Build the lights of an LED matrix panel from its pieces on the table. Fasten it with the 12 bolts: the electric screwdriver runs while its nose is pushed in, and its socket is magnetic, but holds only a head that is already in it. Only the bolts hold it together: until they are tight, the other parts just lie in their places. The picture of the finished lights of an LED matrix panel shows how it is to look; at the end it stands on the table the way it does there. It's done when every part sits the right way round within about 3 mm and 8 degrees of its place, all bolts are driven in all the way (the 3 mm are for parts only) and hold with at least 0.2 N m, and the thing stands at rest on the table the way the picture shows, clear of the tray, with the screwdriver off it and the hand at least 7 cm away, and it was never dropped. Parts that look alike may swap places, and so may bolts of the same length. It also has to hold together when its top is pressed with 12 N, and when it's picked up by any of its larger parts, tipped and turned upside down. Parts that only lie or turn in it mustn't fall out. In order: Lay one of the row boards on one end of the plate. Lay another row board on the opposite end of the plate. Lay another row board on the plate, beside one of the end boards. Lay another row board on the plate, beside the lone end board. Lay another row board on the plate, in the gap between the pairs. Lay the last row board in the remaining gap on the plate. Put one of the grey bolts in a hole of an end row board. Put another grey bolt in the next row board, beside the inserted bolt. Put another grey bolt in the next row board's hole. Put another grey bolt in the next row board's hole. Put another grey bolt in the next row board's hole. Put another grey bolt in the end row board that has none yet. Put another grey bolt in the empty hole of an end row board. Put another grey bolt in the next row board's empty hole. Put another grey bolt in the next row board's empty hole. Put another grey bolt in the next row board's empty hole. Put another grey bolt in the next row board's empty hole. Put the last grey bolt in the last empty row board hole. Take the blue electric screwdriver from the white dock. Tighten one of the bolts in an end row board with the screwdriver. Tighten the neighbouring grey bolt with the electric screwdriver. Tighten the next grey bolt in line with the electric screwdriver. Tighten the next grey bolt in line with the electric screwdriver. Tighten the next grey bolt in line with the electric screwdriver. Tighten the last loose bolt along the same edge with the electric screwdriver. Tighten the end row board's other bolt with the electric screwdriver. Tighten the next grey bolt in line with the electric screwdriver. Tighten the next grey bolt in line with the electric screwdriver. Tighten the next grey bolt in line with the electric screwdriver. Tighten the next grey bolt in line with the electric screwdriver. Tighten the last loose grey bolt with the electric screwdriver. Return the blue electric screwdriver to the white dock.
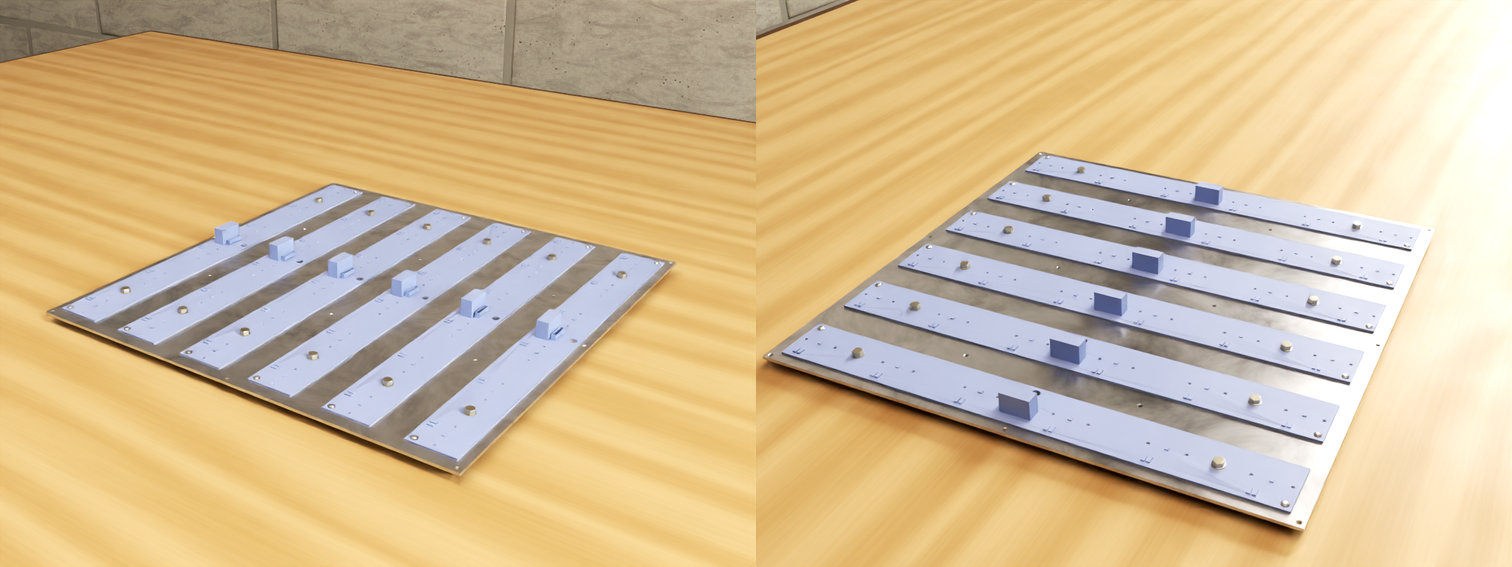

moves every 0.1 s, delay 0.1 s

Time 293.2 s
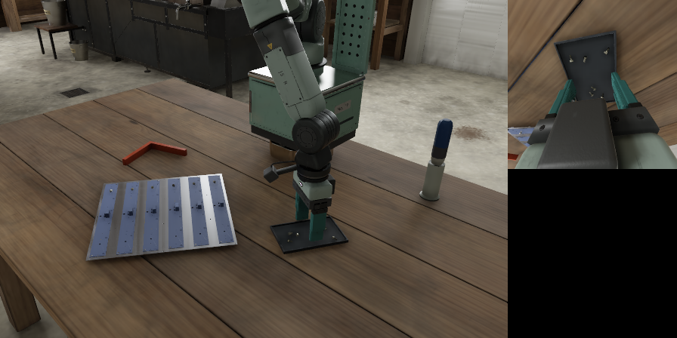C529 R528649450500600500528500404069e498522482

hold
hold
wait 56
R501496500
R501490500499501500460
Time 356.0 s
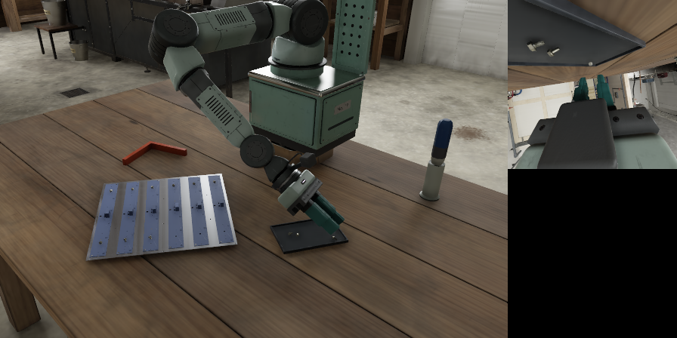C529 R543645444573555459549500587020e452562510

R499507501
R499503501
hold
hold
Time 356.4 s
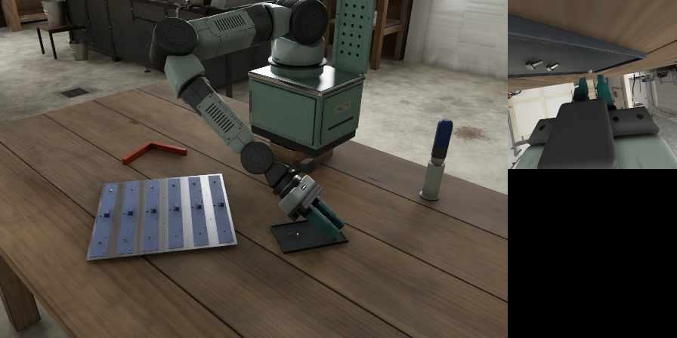C529 R543647445573555459549500587020e452565510

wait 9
R500500500500500500490
R500501500
R500502500500501500500
R500503500
R500503500
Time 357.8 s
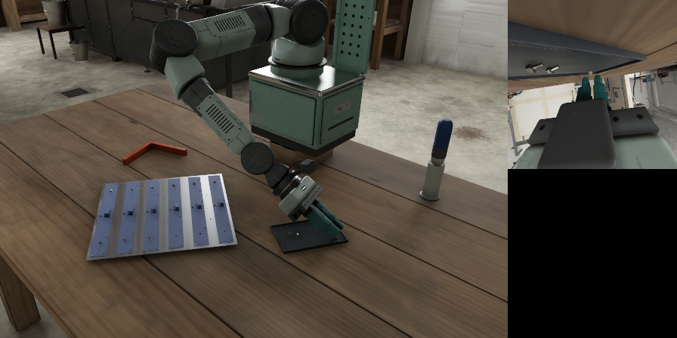C529 R543648445573555458550500587010e452565511

R500504500
R501504500
R501504500
R500503500
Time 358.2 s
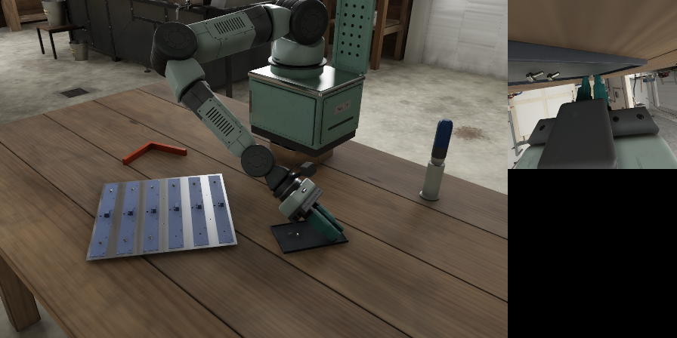C529 R544650445573555458550500587010e452567511

hold
R500502500
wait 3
R500502500500500500490
hold
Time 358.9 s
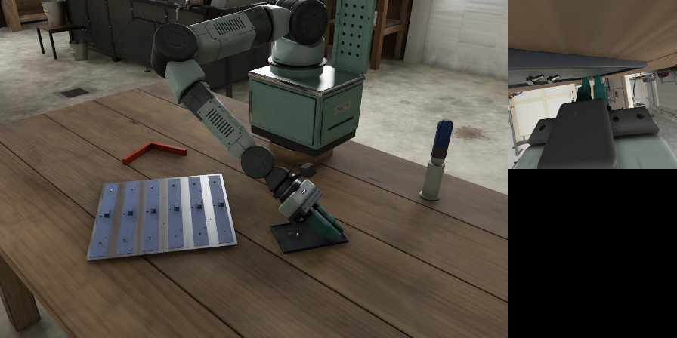C529 R543650445573554458550500587010e452568511

hold
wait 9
R500501500
R500495500
R498488500501500501500
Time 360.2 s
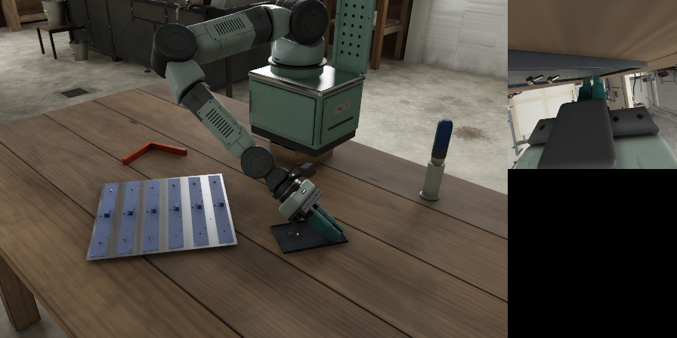C529 R543649445573554458550500587006e452567511

R489479500502500503500
R478475500504500506500
R463481500506500511500
R451491499508499515500
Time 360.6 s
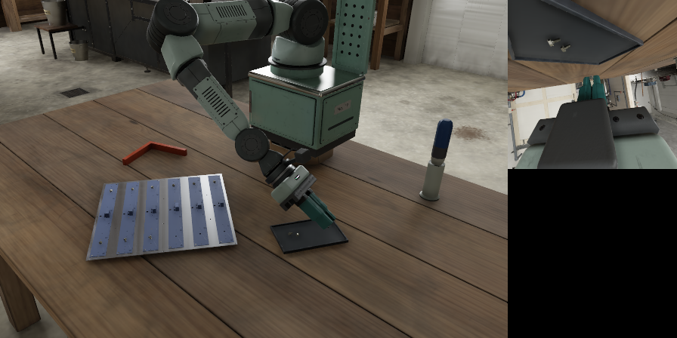C529 R537641445569561460550500587006e452554510

R444497499510499517500e535432482
R443500499510500517500
R442501499510500517500
R443501500510500517500
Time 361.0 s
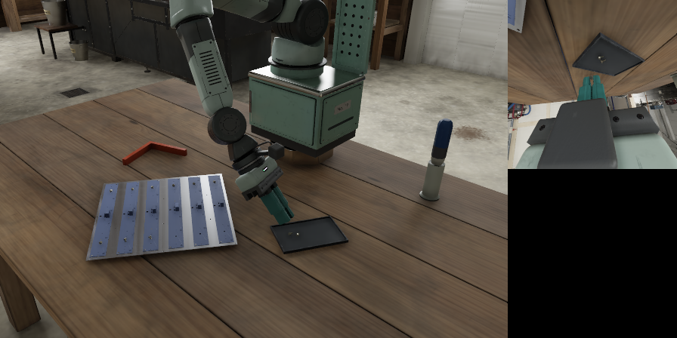C529 R509640445549582472550500587006e469521502

R443502499510500518500
R441503498510500518500
R442503498509500517500
R441504499509500517500
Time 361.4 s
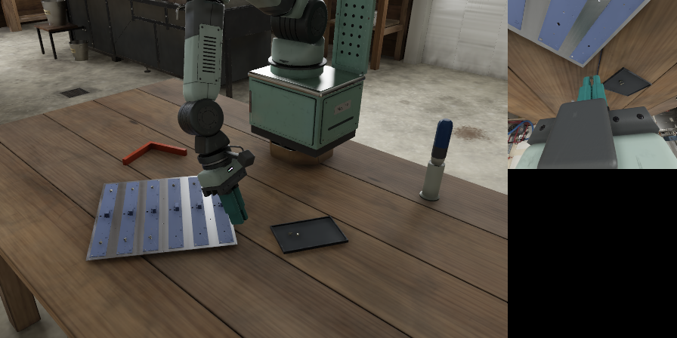C529 R484640444526595485550500587006e483515494

R443506499510500517500
R445508499510500517500
R456513500508499514500
R470518502505499509500
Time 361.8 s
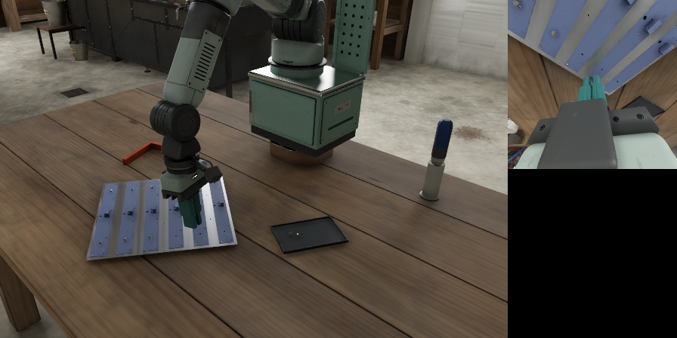C529 R463642444506600496550500587006e490519487

R484518502502500505500
R494515502
hold
R501503500
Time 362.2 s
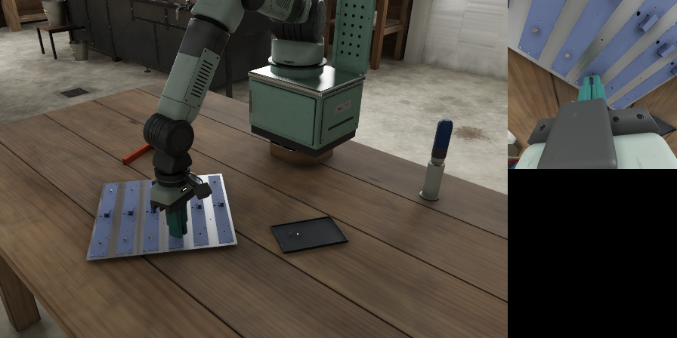C529 R457649445500600499550501587006e491526483

R501501500
hold
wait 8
R500502502
R499503503
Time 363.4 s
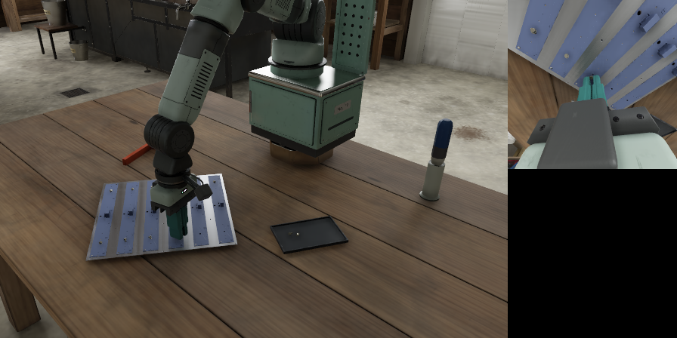C529 R458649445500600499550501587006e491527483

R499504502
R500503500
R501503500
R501503500
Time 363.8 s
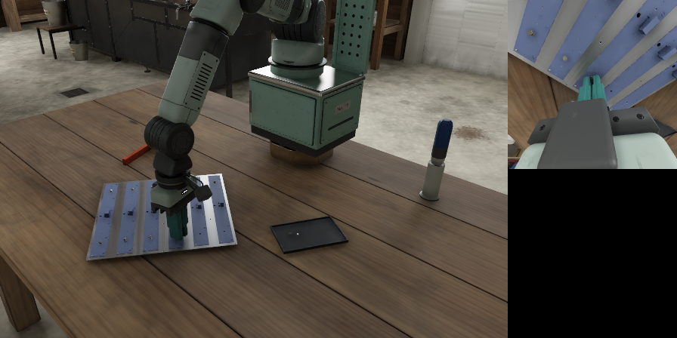C529 R457650445500600499550501587006e490527483

hold
hold
hold
hold
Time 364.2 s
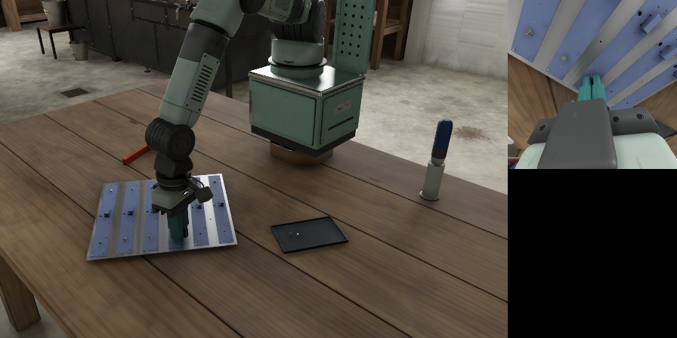C529 R458651445500600499550501587006e490528483

hold
R500500500500500500514
R500500500500500500512
hold
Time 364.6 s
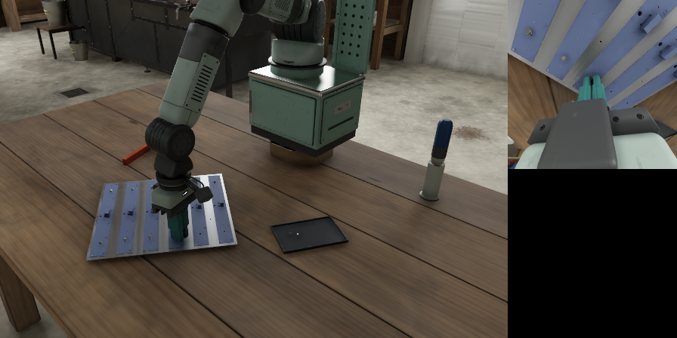C529 R458651445500600499550501587007e490528483

hold
hold
hold
hold
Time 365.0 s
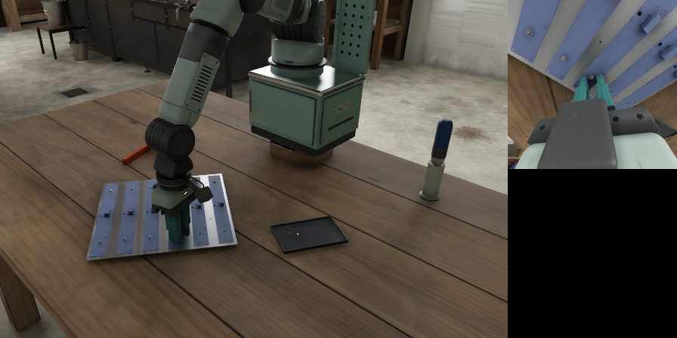C529 R458651445500600499550501587018e490528483

hold
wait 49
R500495500
R501488500500499500505
R507481501499496498500
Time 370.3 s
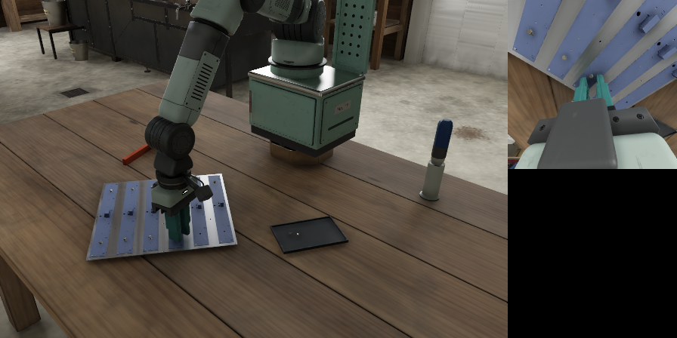C529 R458650445500600499550501587018e490527483

R514478503498492495500
R519482503497489492497
R523490502497487490500
R524495502497485489500
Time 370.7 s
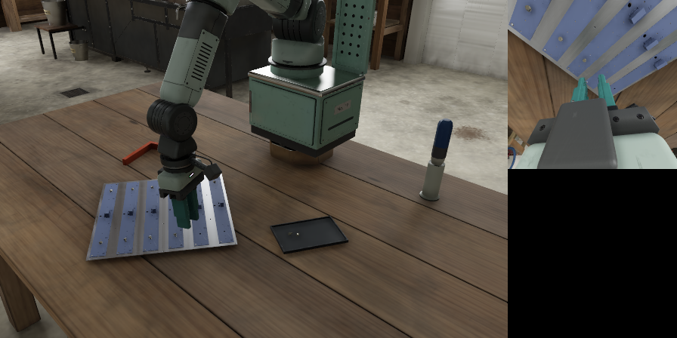C529 R466641446511599496535500593021e487518489

R524497502497485489500
R525498503497485489500
R525499503498486489500
R523499503499486489500
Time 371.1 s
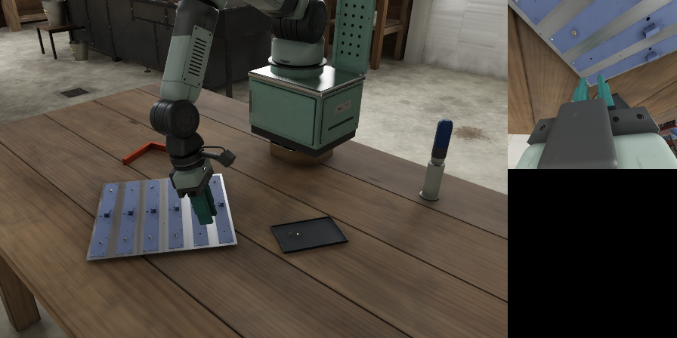C529 R475640447526597496516500599020e482518492

R522499503499486489500
R523500503500485489500
R523500502501485489500
R523500502501486489500
